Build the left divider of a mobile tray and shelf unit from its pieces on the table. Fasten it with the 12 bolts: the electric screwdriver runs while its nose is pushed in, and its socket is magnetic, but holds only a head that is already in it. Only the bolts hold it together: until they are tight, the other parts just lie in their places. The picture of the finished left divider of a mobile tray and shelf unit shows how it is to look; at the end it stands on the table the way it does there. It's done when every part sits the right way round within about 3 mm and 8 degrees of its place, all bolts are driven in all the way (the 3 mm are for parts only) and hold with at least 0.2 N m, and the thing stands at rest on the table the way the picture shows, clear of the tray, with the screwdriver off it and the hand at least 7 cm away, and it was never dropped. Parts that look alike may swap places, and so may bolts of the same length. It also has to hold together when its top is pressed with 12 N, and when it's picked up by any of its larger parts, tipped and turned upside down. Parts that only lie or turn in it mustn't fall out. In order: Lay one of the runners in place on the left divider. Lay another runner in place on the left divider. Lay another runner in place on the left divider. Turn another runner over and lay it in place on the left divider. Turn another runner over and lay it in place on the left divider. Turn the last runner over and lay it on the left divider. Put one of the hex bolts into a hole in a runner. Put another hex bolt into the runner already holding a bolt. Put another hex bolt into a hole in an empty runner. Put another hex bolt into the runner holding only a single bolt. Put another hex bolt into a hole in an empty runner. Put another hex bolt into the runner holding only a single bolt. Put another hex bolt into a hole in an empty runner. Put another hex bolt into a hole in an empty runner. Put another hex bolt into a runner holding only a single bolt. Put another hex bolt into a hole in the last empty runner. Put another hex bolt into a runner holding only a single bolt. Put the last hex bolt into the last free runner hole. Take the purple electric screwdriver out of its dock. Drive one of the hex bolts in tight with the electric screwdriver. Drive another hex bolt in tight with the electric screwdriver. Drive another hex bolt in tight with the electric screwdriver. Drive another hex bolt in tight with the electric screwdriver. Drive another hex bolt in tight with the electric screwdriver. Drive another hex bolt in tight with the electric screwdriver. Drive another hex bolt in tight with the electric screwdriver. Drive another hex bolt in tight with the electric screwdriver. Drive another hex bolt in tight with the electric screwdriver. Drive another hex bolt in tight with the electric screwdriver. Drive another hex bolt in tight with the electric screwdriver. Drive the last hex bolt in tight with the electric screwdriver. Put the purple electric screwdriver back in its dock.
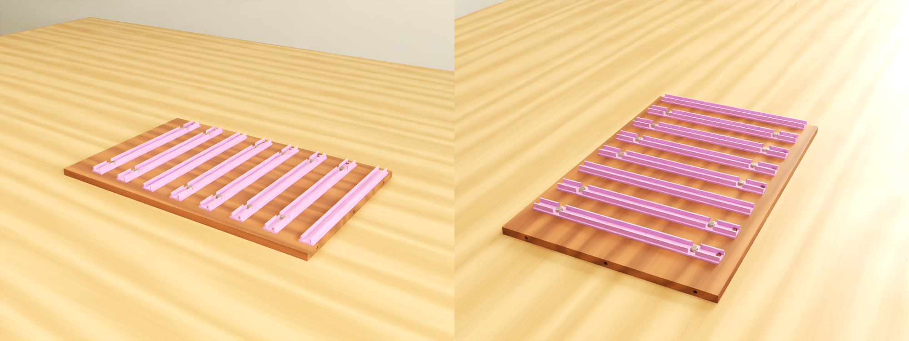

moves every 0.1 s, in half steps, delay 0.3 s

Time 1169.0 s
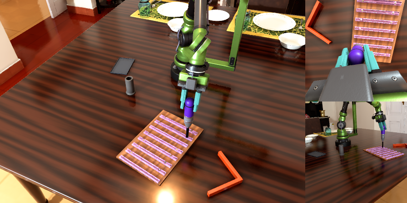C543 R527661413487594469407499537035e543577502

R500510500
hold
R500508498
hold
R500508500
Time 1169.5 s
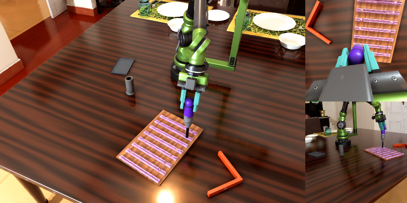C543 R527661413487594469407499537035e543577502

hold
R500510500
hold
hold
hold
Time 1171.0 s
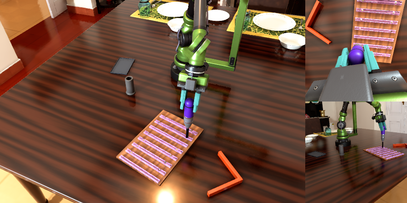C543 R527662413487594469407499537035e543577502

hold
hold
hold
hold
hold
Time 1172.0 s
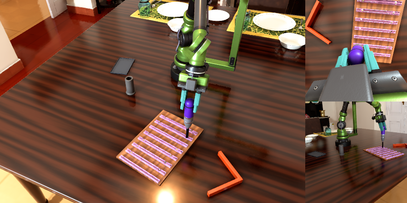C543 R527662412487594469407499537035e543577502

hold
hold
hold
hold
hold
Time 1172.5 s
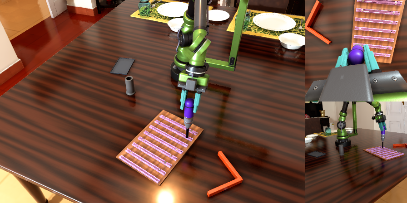C543 R527662412487594469407499537035e543577502

hold
hold
hold
hold
hold
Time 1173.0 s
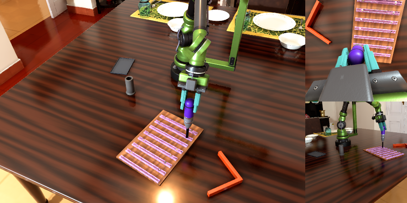C543 R527662412487594469407499537035e543577502

hold
hold
hold
hold
hold
hold
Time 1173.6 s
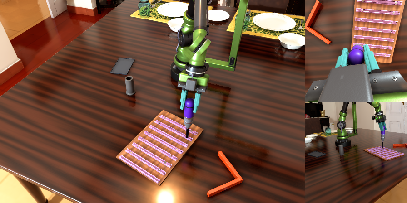C543 R527662412487594469407499537035e543577502

hold
hold
hold
hold
hold
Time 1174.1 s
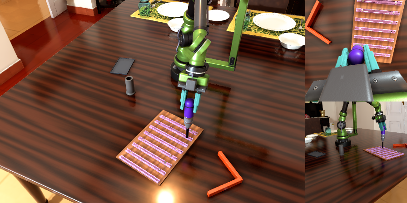C543 R527662412487594469407499537035e543577502

hold
hold
hold
hold
hold
hold
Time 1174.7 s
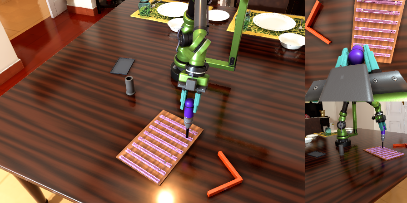C543 R527662412487594469407499537035e543577502

hold
hold
hold
hold
hold
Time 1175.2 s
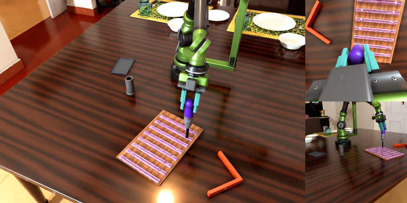C543 R527662412487594469407499537035e543577502

hold
hold
hold
hold
hold
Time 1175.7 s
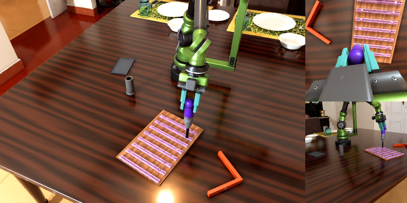C543 R527662412487594469407499537035e543577502

hold
hold
hold
hold
hold
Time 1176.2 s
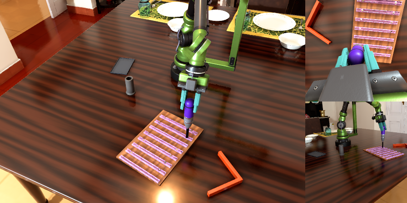C543 R527662412487594469407499537035e543577502

hold
hold
hold
hold
hold
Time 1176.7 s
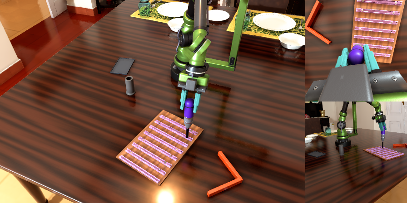C543 R527662412487594469407499537035e543577502

hold
hold
hold
hold
hold
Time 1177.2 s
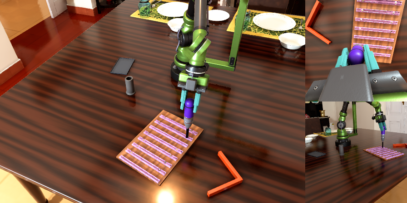C543 R527662412487594469407499537035e543577502

hold
hold
hold
hold
hold
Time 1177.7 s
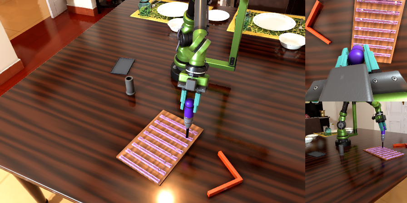C543 R527662412487594469407499537035e543577502

hold
hold
R500508500
R498498500
R496492500498500498500
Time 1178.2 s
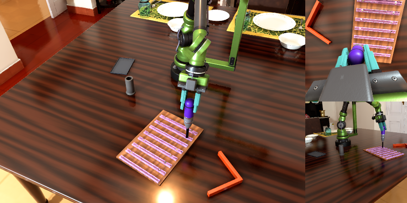C543 R527662412487594469407499537035e543577502

R492494505496500494500
R485498513491498489500
R479500519487500483500
R475502522485500481500
R475504520487500481500
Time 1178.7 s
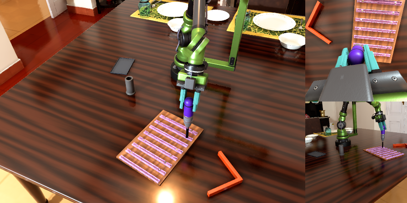C543 R526661413489594468407501537035e542577503

R481504517491500483500
R491502509
hold
R502500502500500498500
hold
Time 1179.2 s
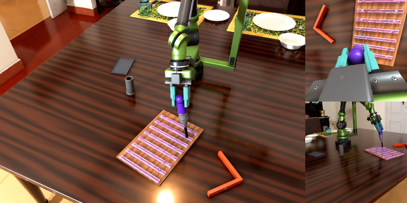C543 R520662418503590457408520535035e537575510

R500500500
hold
hold
R496502506498500494500
R485506515493500488500
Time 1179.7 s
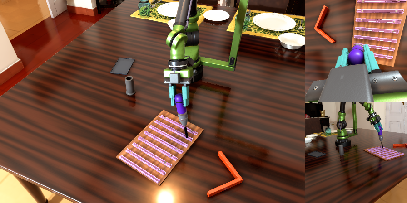C543 R520662418504590456409521535035e537575510

R477510523489500481500
R473512522487500479500
R473512520489500479500
R475512516491500481500
R481508513493498488500
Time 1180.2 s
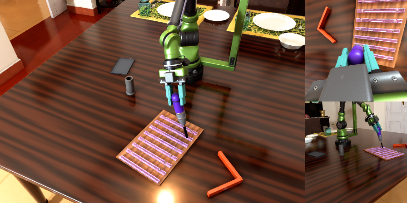C543 R517663421510586450411530533035e536575512

R490504507494498494500
R494502504498500496500
R498498504
R500494504502500500500
R498490504
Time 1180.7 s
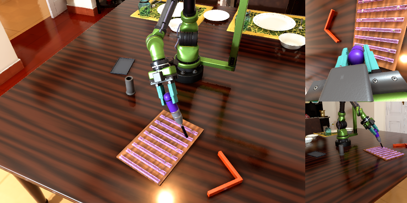C543 R511665424522579442416545529035e533575511

R498488502
R500488502502500502500
R512486503502500506500
R526482508501500508500
R541480515501500510500
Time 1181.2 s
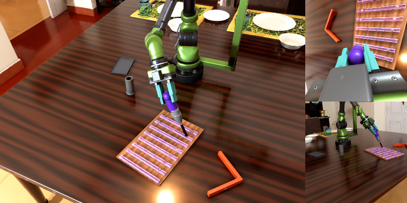C543 R511664425522579443416545530035e533575512

R553480525503502514500
R558484528503502516500
R557488526501502514500
R547492521499502510500
R533494516500502506500
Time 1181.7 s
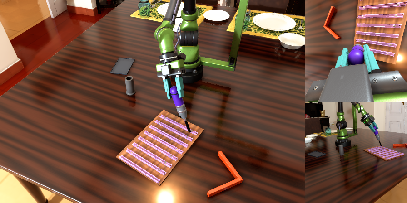C543 R517661427516582445413538531035e536574523

R517496509
R506498504500500500500
R502498500
hold
hold
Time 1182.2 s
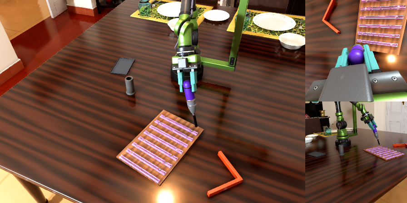C543 R529659433506584445410528533035e538574533

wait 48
R492500498
R484502495
R478506493
R474510492
R480508495
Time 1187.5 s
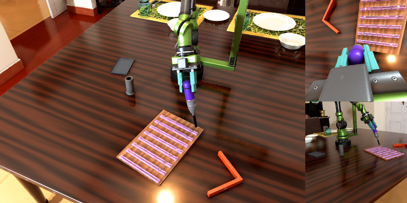C543 R528659433506584445410528533035e538574532

R492504498
R500504498
R502504498
R500502500
R500502500
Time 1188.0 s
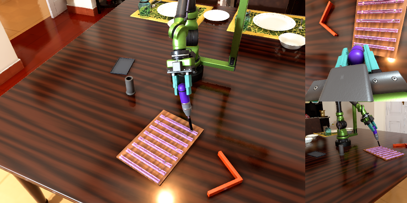C543 R524661432506584445410528533035e537574528

hold
hold
hold
hold
hold
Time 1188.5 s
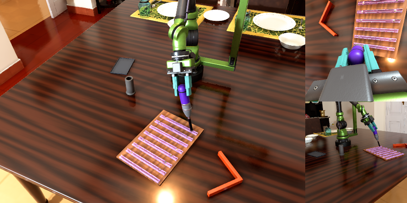C543 R524662431506584445410528533035e537574528

hold
hold
hold
hold
hold
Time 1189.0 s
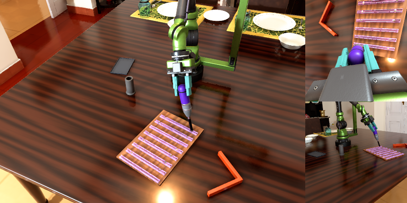C543 R524662431506583445410528533035e537574528

hold
hold
R502500496
R504500496
R504500496
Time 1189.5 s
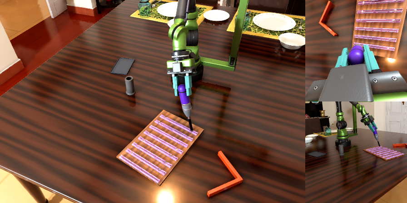C543 R524662431506583445410528533035e537574528

R502498496
R505496490502500502500
R509494485506500506500
R515494477511500511500
R522492471515500513500
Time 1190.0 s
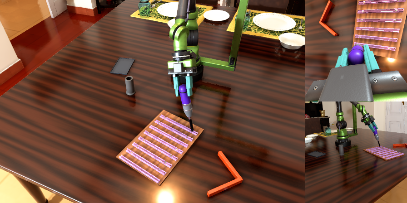C543 R525662431506584446410527533035e537574527

R524492467519500515500
R524494465519500517500
R522496467517500517500
R520498471515500515500
R511498483
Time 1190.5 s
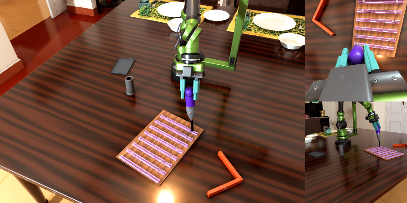C543 R530660424495591460407511536035e538574519

hold
hold
R500498500500500500500
hold
hold
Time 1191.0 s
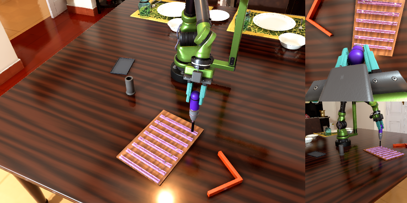C543 R533660420487594468407500537035e538575509

hold
hold
hold
hold
hold
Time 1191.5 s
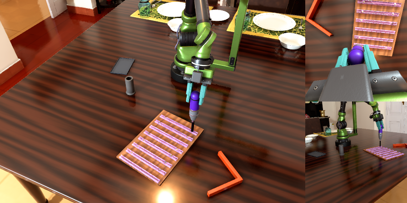C543 R533660420487594468407500537035e538575509

hold
hold
hold
hold
hold
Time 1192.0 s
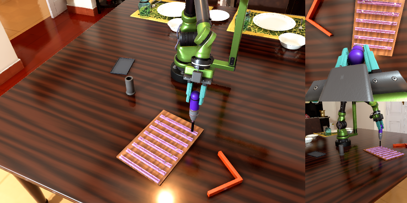C543 R533660420487594468407500537035e538575509

hold
hold
hold
hold
hold
